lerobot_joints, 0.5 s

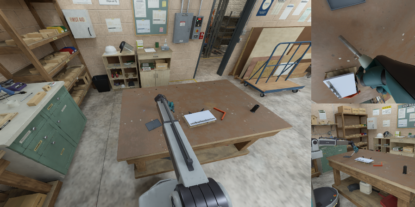R joints 1 81 229 -47 -84 -38, 716 -179 124, -43 -87 -25, 57 -5 -82, 0, tips 36 66 101, 19 31 73, 5 28 74, -8 26 68, -20 28 68. Torso joints 645. Base. Camera 37 156 872, 73 -13 -67, -18 -98 0
{"j1.pos": 0.6, "j2.pos": 80.9, "j3.pos": 228.9, "j4.pos": -46.6, "j5.pos": -83.5, "j6.pos": -38.4, "grip.pos": 0, "thumb_x.pos": 36.1, "thumb_y.pos": 65.6, "thumb_z.pos": 101.3, "index_x.pos": 19.0, "index_y.pos": 31.5, "index_z.pos": 73.5, "middle_x.pos": 5.4, "middle_y.pos": 28.4, "middle_z.pos": 73.9, "ring_x.pos": -7.9, "ring_y.pos": 26.1, "ring_z.pos": 68.3, "little_x.pos": -19.6, "little_y.pos": 27.6, "little_z.pos": 67.6, "t1.pos": 645.0, "forward.pos": 0.0, "left.pos": 0.0, "turn_left.pos": 0.0}

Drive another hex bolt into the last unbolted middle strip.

{"j1.pos": -6.6, "j2.pos": 80.6, "j3.pos": 220.4, "j4.pos": -36.8, "j5.pos": -77.1, "j6.pos": -51.7, "grip.pos": 0, "thumb_x.pos": 34.7, "thumb_y.pos": 68.1, "thumb_z.pos": 100.3, "index_x.pos": 20.3, "index_y.pos": 29.8, "index_z.pos": 67.5, "middle_x.pos": 5.4, "middle_y.pos": 28.7, "middle_z.pos": 73.4, "ring_x.pos": -9.0, "ring_y.pos": 26.1, "ring_z.pos": 60.3, "little_x.pos": -17.0, "little_y.pos": 28.4, "little_z.pos": 51.6, "t1.pos": 645.1, "forward.pos": 0.0, "left.pos": 0.0, "turn_left.pos": 0.0}
